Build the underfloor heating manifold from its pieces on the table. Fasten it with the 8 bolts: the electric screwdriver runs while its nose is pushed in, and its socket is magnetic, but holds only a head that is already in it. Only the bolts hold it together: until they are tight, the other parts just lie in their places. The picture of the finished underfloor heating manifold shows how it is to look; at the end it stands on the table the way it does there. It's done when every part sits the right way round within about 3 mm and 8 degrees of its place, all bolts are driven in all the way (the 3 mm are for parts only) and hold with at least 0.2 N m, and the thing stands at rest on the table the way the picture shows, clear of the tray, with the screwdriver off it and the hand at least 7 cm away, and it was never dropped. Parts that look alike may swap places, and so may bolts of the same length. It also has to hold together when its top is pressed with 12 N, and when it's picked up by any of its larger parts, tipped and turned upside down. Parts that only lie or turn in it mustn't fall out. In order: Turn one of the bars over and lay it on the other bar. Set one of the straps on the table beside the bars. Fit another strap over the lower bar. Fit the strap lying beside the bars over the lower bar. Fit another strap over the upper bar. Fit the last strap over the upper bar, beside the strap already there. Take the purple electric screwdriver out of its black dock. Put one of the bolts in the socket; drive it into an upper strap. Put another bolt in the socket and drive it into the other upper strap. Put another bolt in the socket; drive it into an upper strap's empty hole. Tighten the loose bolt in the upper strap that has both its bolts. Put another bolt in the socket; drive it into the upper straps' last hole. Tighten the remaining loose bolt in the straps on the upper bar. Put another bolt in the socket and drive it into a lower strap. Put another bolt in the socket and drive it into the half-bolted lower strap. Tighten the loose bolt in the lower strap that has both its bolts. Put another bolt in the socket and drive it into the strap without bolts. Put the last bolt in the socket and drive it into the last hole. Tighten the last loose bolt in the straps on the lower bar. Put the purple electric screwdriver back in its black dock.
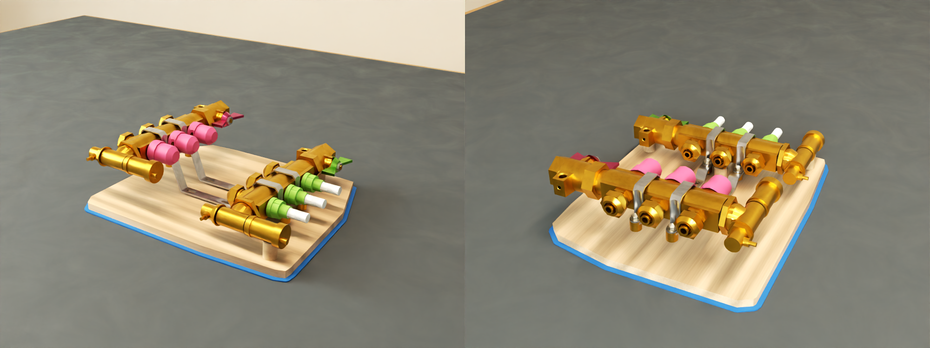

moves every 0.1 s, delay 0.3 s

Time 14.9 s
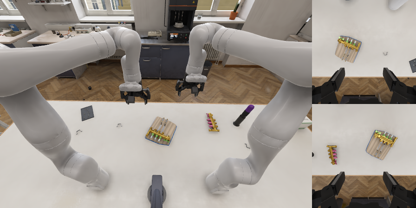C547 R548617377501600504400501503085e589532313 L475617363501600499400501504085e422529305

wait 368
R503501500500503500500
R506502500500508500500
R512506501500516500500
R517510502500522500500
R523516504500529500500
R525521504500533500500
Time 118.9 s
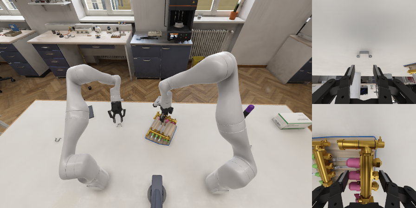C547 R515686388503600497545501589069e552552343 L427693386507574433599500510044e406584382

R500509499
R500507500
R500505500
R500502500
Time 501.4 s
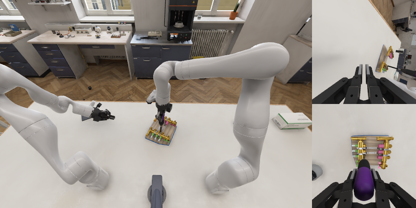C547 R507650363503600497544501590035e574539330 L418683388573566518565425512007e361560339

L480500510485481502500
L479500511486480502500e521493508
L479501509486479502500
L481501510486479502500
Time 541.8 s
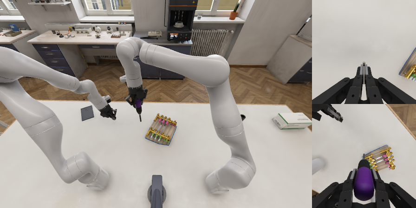C547 R472627371502600496578501562035e545550337 L423683386527596504596473499001e381546336

L528500490514526485500
L529499489516525484500
L529499490518524482500
L530499491520523481500
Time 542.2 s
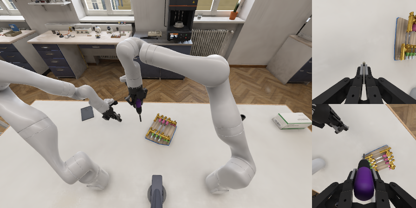C547 R472627371502600496578501562035e545550337 L435683382545589506581462456001e365555335

L530500490521521480500
L530500489522518479500
L530500490522515479500
L531500492522513479500
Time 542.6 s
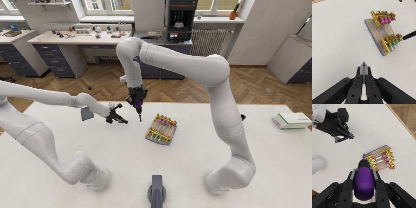C547 R472627371502600496578501562035e545550337 L447683378568573506548462421001e342577335

L530500493520511480500
L528501494518509482500
L523500496513506487500
L517500496508503492500
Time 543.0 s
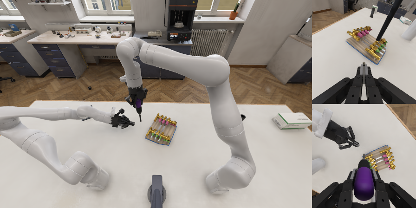C547 R472627371502600496578501562035e545550337 L460682374588547507518482403001e324617334

L509500498504501496500
hold
hold
hold
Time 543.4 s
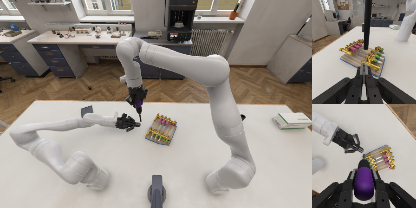C547 R472627371502600496578501562035e545550337 L470682372596527506506500400001e324648332

hold
hold
hold
hold
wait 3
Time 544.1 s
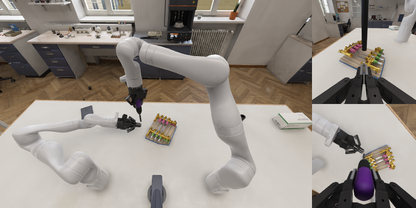C547 R472627371502600496578501562035e545550337 L471683371597525506506501400001e324650332

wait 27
R500500500
R499503501
R499507501
R499512500
R499512499
R500510500
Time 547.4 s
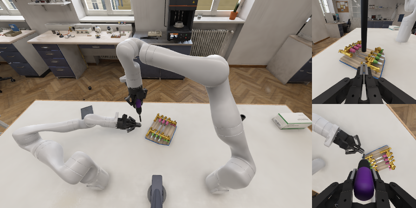C547 R472628371502600496578501562035e545550337 L471683371597525506506501400001e324650332

R500508500
R500506501
R500503500
R500501500
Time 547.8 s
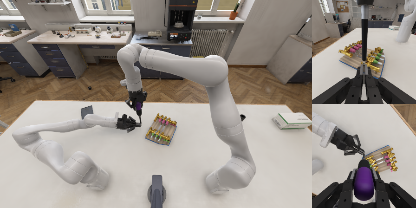C547 R471634371502600496578501562035e545551338 L471683371597525506506501400001e324650332

hold
R500499499
hold
R501499499
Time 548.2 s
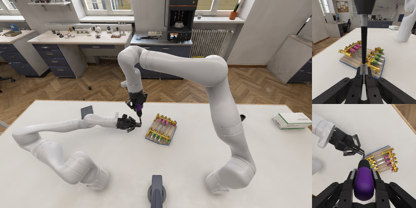C547 R471636371502600496578501562035e545551338 L471683371597525506506501400001e324650332

R501500500
R500500501
R499500501499500500500
R498500500
